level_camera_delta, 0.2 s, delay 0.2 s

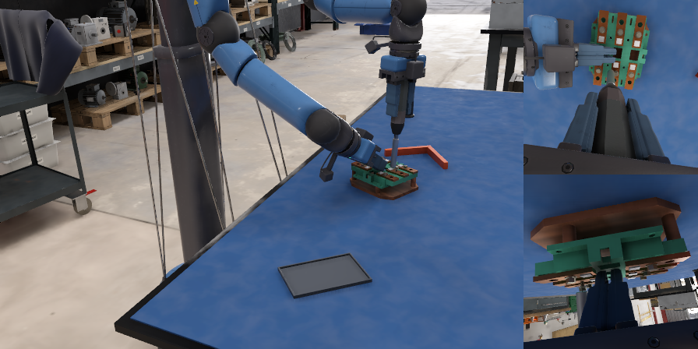R 258 496 1193, 65 61 45, -57 1 82, 4. L 294 355 1174, -5 100 -2, 86 5 51, 31. Base. Camera 559, -2 39 92, 100 6 0

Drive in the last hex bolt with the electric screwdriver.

R498506501500500501503 L501496499501500495470 B500500500
